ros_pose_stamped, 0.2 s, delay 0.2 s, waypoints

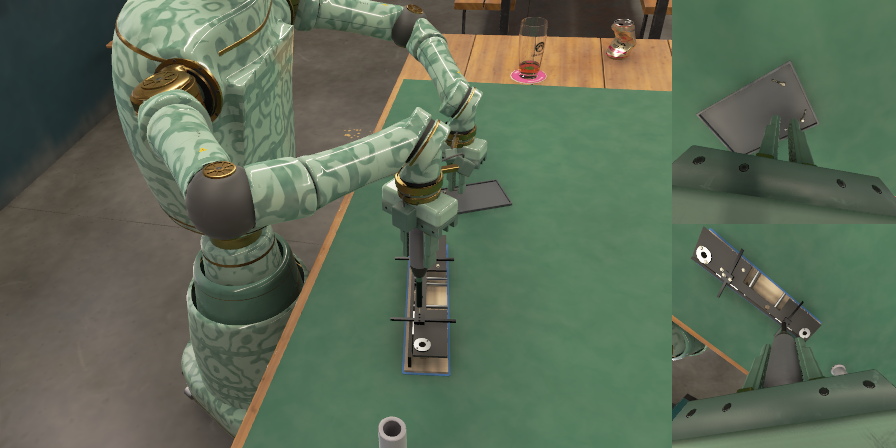R 483 -274 185, 0 0 -100, 86 -50 0, 33. L 495 140 28, 0 0 -100, -96 28 0, 13. Base. Camera 616 -1026 856, -26 74 -62, 96 27 -9
right_pose: {position: {x: 0.4829, y: -0.2737, z: 0.1845}, orientation: {x: -0.867, y: -0.499, z: 0.001, w: 0.001}}
right_gripper: {position: 0.0325}
left_pose: {position: {x: 0.4950, y: 0.1398, z: 0.0278}, orientation: {x: 0.601, y: -0.800, z: -0.002, w: 0.001}}
left_gripper: {position: 0.0130}
base: {forward: 0.0000, left: 0.0000, turn_left: 0.000}

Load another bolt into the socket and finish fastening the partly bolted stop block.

right_pose: {position: {x: 0.4830, y: -0.2736, z: 0.1860}, orientation: {x: -0.867, y: -0.499, z: 0.004, w: -0.002}}
right_gripper: {position: 0.0000}
left_pose: {position: {x: 0.4956, y: 0.1433, z: 0.0302}, orientation: {x: 0.598, y: -0.801, z: 0.001, w: 0.002}}
left_gripper: {position: 0.0080}
base: {forward: 0.0003, left: 0.0002, turn_left: 0.000}
